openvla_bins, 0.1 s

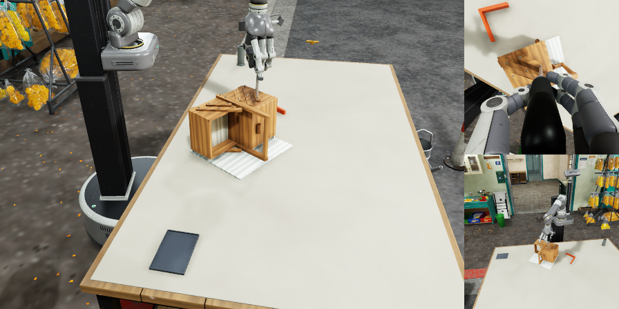R 79 -312 1440, -2 85 53, 42 49 -76, 17, tips 0 -23 175, 30 17 178, 0 18 177, -30 95 176. Base. Camera 855, 0 -84 -55

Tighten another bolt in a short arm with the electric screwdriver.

129 129 129 128 128 128 3 128 128 128 128 128 128 128 128 128 128 128 128 128 128 128
